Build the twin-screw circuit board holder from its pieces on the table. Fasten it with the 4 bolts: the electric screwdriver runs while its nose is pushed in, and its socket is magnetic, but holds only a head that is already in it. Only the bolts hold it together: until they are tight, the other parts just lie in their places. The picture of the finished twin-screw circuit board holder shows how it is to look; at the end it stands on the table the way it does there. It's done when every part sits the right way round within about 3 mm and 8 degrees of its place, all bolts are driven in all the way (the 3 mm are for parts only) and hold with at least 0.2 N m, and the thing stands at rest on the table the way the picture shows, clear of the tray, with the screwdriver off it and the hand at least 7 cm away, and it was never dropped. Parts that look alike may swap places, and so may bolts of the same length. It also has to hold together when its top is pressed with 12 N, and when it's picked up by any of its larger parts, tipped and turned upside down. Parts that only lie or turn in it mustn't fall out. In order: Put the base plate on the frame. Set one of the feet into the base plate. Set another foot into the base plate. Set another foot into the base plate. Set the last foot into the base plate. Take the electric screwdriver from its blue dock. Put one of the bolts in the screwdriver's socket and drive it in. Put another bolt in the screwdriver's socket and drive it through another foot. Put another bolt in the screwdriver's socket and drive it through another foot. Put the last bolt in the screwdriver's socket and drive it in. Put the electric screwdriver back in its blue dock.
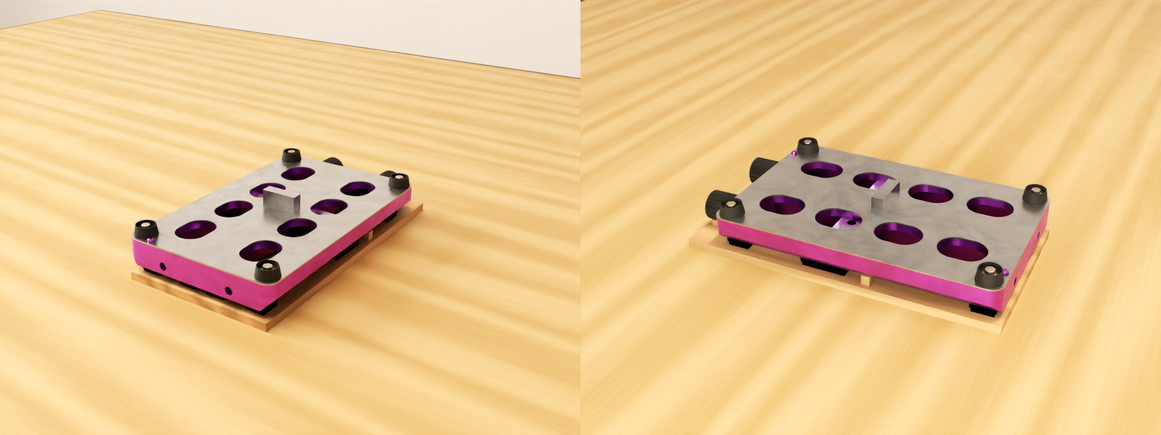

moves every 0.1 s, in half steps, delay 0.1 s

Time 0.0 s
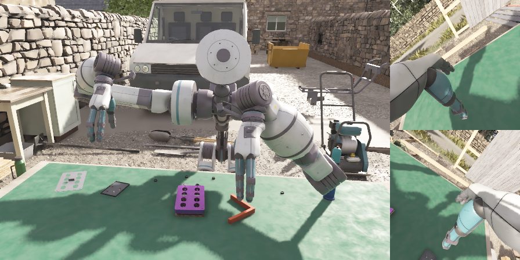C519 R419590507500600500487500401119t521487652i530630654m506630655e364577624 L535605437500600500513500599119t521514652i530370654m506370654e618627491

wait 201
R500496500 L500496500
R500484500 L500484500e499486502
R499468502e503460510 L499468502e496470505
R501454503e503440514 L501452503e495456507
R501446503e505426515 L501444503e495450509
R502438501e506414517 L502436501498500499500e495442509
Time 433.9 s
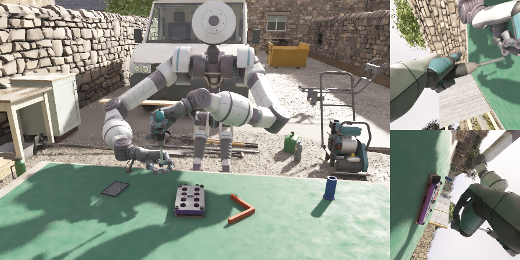C519 R471642526546515412589488544000t524549633i528565635m509555582e387615665 L464597509476540412597503475000t584381598i530461590m507460573e599606596

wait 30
Rt501503499
hold
hold
hold
hold
hold
hold
hold
hold
hold
hold
hold
L503500503
L507504505
Ri500497498 L511512506
R500498500 L511518506
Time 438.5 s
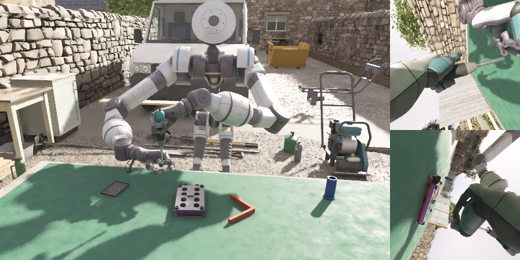C519 R471642526546515412589488544000t525549633i528565635m509555582e387615665 L464597509476540412597503475000t584381598i530461590m507460573e599606596

L511522504
L509520504
L506516502
L501512503
L501510503
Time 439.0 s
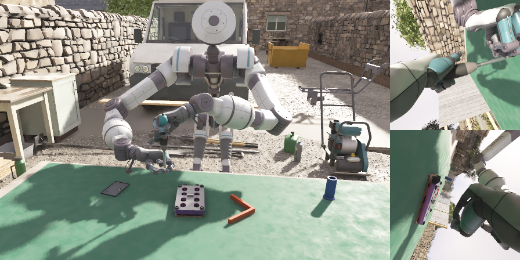C519 R471642526546515412589488544000t525549633i528565635m509555582e387615665 L466602510476540412597503475000t584381598i530461590m507460573e602609598

L501506503
L502504501
L500504500
L500506500
L497506501
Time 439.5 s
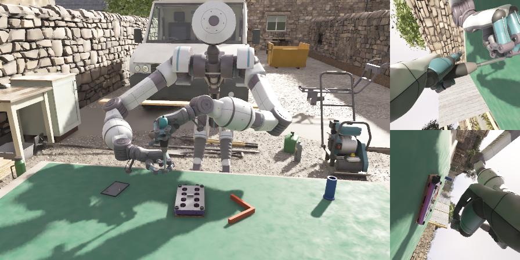C519 R471642526546515412589488544000t525549633i528565635m509555582e387615665 L467604510476540412597503475000t584381598i530461590m507460573e602610598

L499506502
L500508500
L500508500
L500510500
L500512500
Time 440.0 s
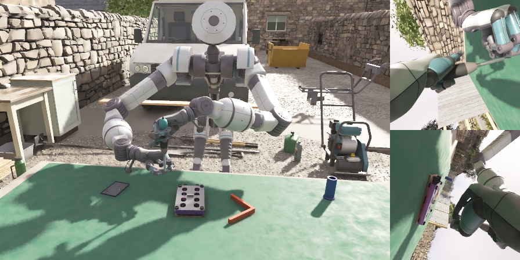C519 R471642526546515412589488544000t526549634i528565635m509555582e387615665 L466605510476540412597503475000t584381598i530461590m507460573e602610599

L503512499
L503512499
Rt498503498 L502510501
hold
R499496502498500499500 L500508500
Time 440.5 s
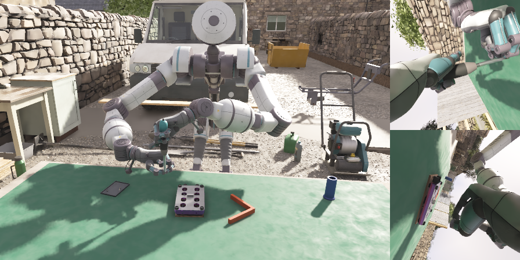C519 R471642526546514412589488544000t527550633i528565635m509555582e387615665 L466607510476541412597503475000t584381598i530461590m507460573e602611599

R499496502494500500500i500498499
R500498500490500498500
R500496500486500497500
R500498500484500496500
R498498499485500499500
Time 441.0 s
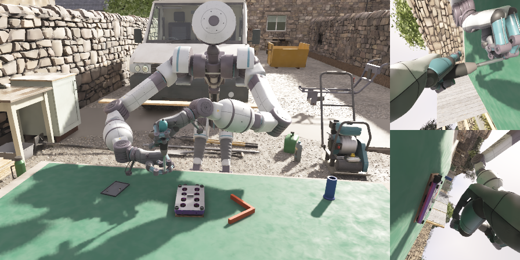C519 R471642526546508411589490545000t526550633i528564634m509555582e388618666 L466607510476541412597503475000t584381598i530461590m507460573e602611599

R498496499490500498500
hold
L502506501
L502502501
L502498501
